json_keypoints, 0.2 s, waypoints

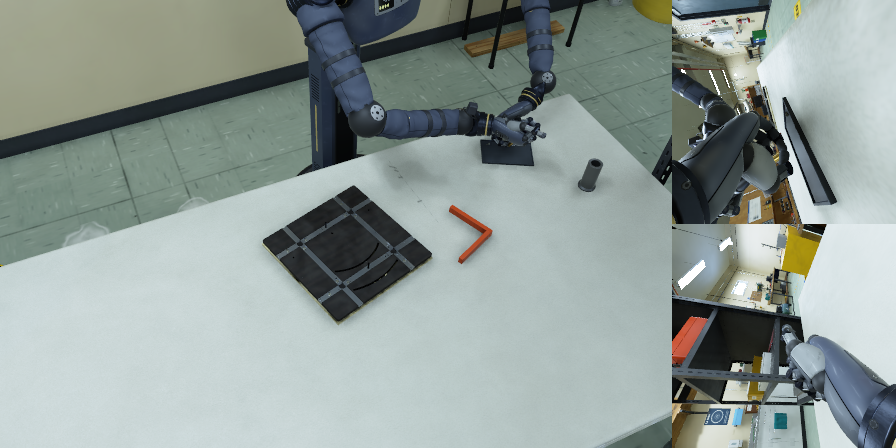R 562 162 202, 33 88 35, 92 -21 -33, 0, tips 54 100 78, 22 35 62, 5 30 59, -12 27 53, -27 39 71. L 476 165 26, 65 -55 -52, 64 77 0, 0, tips 18 -40 106, 19 -52 107, 6 -45 63, -10 -43 56, -22 -42 51. Base. Camera 1246 -1119 1369, -49 41 -77, 64 77 0
{"right": {"points": [522.2, 57.1, 159.4, 552.5, 164.3, 205.2, 570.9, 160.0, 198.7], "thumb": [54.1, 99.8, 77.6], "index": [22.2, 34.6, 62.1], "middle": [5.4, 30.4, 59.0], "ring": [-11.5, 26.6, 53.4], "little": [-27.4, 39.3, 71.4]}, "left": {"points": [397.6, 230.9, 89.1, 482.4, 172.8, 26.4, 469.5, 157.5, 26.4], "thumb": [18.2, -39.7, 106.5], "index": [19.0, -52.1, 107.4], "middle": [6.3, -44.9, 62.8], "ring": [-10.4, -42.6, 56.1], "little": [-22.0, -42.2, 51.0]}, "base": [0.0, 0.0, 0.000]}

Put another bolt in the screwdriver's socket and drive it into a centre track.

{"right": {"points": [519.8, 58.1, 159.0, 550.7, 165.2, 204.4, 569.1, 160.8, 197.9], "thumb": [55.1, 99.7, 78.1], "index": [22.1, 36.0, 61.2], "middle": [5.3, 32.7, 59.5], "ring": [-11.1, 28.8, 51.6], "little": [-27.7, 39.9, 68.7]}, "left": {"points": [403.1, 223.4, 110.6, 478.0, 173.8, 30.5, 465.2, 158.5, 30.4], "thumb": [17.2, -45.7, 103.4], "index": [20.1, -45.7, 103.4], "ring": [-9.7, -42.1, 56.6], "little": [-21.6, -42.2, 50.9]}}
